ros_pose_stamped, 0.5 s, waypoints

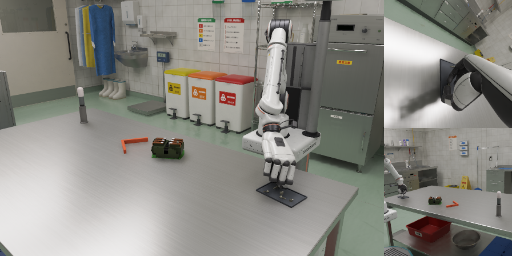R 538 267 10, 11 -8 -99, 59 81 1, 1, tips 24 50 154, 26 83 157, 8 62 106, -14 57 93, -30 56 84. Base. Camera 1534 720 598, -72 -62 -33, -65 76 -1
pose: {position: {x: 0.5376, y: 0.2668, z: 0.0100}, orientation: {x: 0.312, y: 0.948, z: -0.018, w: 0.066}}
gripper: {position: 0.0006}
thumb: {thumb_x: 0.0244, thumb_y: 0.0505, thumb_z: 0.1544}
index: {index_x: 0.0256, index_y: 0.0831, index_z: 0.1569}
middle: {middle_x: 0.0084, middle_y: 0.0616, middle_z: 0.1057}
ring: {ring_x: -0.0138, ring_y: 0.0574, ring_z: 0.0933}
little: {little_x: -0.0301, little_y: 0.0560, little_z: 0.0843}
base: {forward: 0.0000, left: 0.0000, turn_left: 0.000}

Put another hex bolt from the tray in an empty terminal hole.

pose: {position: {x: 0.5409, y: 0.2723, z: 0.0060}, orientation: {x: 0.305, y: 0.950, z: -0.020, w: 0.064}}
gripper: {position: 0.0009}
thumb: {thumb_x: 0.0244, thumb_y: 0.0507, thumb_z: 0.1553}
index: {index_x: 0.0250, index_y: 0.0831, index_z: 0.1569}
middle: {middle_x: 0.0083, middle_y: 0.0616, middle_z: 0.1058}
ring: {ring_x: -0.0138, ring_y: 0.0575, ring_z: 0.0934}
little: {little_x: -0.0301, little_y: 0.0560, little_z: 0.0838}
base: {forward: 0.0001, left: 0.0002, turn_left: 0.000}
